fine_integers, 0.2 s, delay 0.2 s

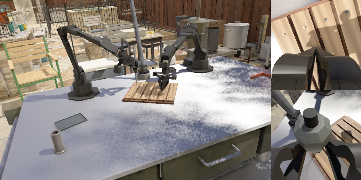R 135 -109 145, -22 67 -71, 95 32 0, 31. L 347 -21 39, 13 -22 -97, -86 -51 0, 0. Camera 1384 -551 574, -86 29 -41, 35 93 -8
13514,-10878,14486,-14267,-19867,-5884,3067,34690,-2085,3931,26022,-14731,3392,0

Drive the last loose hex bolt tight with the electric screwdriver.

13493,-10936,14267,-14279,-19872,-5895,2607,34690,-2085,3931,26022,-14731,3392,0
